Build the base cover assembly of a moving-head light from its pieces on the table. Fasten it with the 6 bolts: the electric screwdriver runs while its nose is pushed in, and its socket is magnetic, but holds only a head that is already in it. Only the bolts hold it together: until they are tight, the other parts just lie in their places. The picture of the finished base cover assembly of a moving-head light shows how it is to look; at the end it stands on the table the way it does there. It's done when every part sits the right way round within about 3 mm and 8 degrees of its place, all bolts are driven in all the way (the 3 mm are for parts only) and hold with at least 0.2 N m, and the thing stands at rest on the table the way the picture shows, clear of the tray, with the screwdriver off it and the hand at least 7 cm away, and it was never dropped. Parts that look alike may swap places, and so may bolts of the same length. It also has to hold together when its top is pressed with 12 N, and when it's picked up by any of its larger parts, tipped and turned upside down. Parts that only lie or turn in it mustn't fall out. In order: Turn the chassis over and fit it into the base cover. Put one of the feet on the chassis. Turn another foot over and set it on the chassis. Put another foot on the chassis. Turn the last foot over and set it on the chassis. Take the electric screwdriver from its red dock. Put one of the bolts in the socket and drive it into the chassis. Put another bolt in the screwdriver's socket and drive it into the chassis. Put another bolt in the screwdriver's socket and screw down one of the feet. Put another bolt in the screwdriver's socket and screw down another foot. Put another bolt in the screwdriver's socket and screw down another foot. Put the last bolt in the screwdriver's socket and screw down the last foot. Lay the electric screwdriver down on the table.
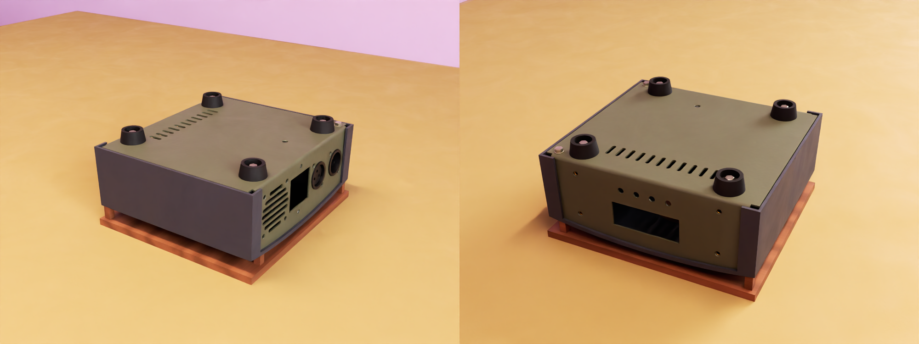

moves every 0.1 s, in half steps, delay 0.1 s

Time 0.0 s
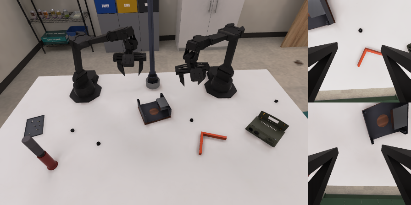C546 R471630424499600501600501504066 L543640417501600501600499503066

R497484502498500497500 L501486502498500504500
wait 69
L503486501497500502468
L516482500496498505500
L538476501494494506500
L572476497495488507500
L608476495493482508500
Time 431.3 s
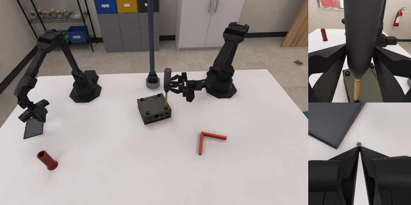C546 R348691397518598494559494580002 L514638414400507496496501600034

R653444492503550461500
R654448494506548459500
R655450495511548459500
R657450496517546458500
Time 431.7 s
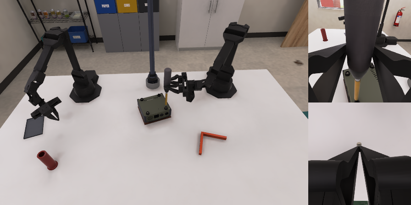C546 R370685396536593490577477560002 L514638414400507496496501600034

R657452499520546456500
R657450499525544455500
R656452497528542456500
R654458491533542458500
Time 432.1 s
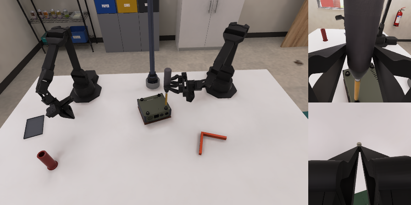C546 R394680396553584489581453534002 L514638414400507495496501600034

R654462486538540457500
R652468487543538459500
R652472487547536458500
R652472487550534459500
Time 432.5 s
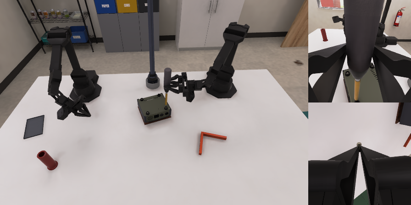C546 R417675395569572492573431504002 L514638414400507495496501600034

R654472486555532459500
R655472488557528459500
R655472488561526462500
R654470491564522463500
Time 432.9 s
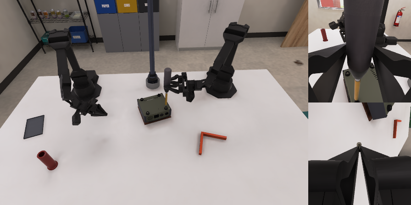C546 R439672394582558498554422469002 L514638414400507495496501600034

R654470494567518463500 L504454502
R655468493569516464500 L503446498493498508500
R655468493571512468500 L499438487493496508500
R655470493574510468500 L492426463495492507500
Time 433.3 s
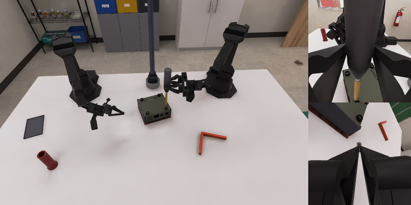C546 R462669393591541506535431437002 L514638414400507496496501600034

R654472494575506470500 L488408440496488505500
R655472495578504471500 L487386422497484506500
R651472497580500474500 L487378415495484507500
R648474499578496475500 L488388419493486508500
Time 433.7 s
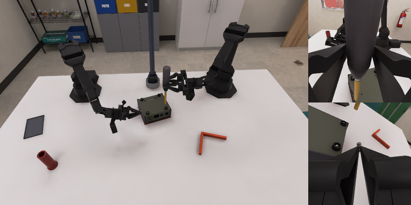C546 R485666392596523514522459411002 L513630407401507491491500600034

R633474501571494479500 L494408434493488508500
R606472503555494484500 L499442454494492506500
R578466503539494487500 L502464471
R551462500522498490500 L504478484
